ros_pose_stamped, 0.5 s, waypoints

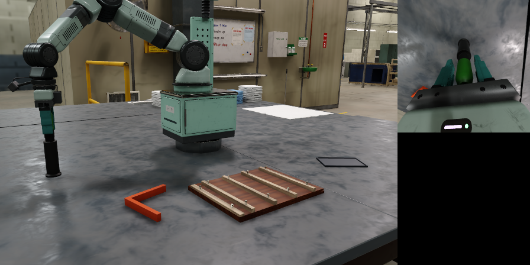R 65 -578 156, 0 0 -100, -98 21 0, 48. Camera 1164 -663 371, -85 48 -22, 50 87 0
pose: {position: {x: 0.0649, y: -0.5785, z: 0.1560}, orientation: {x: 0.627, y: -0.779, z: -0.003, w: 0.000}}
gripper: {position: 0.0478}

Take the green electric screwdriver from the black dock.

pose: {position: {x: 0.0647, y: -0.5786, z: 0.1516}, orientation: {x: 0.628, y: -0.779, z: -0.003, w: 0.001}}
gripper: {position: 0.0078}
